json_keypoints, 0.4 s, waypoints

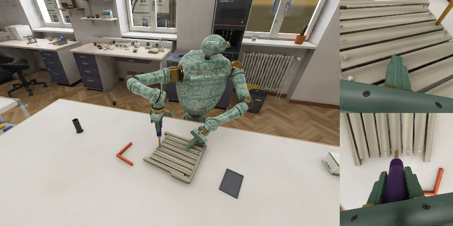R 452 -414 199, 0 0 -100, 85 -52 0, 30. L 497 -238 42, 26 -79 -56, -95 -32 0, 0. Base. Camera 1166 -516 823, -79 18 -58, 23 97 0
{"right": {"points": [451.6, -414.3, 319.1, 430.2, -401.0, 199.1, 473.0, -427.0, 199.1]}, "left": {"points": [465.6, -143.7, 108.8, 487.7, -241.4, 42.1, 506.7, -235.1, 42.1]}, "base": [0.0, 0.0, 0.000]}

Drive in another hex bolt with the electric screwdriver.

{"right": {"points": [457.1, -420.5, 341.6, 440.2, -408.9, 221.7, 474.4, -429.7, 221.5]}, "left": {"points": [466.1, -144.6, 104.7, 488.0, -241.5, 36.6, 507.1, -235.1, 36.6]}, "base": [0.0, -0.1, 0.000]}
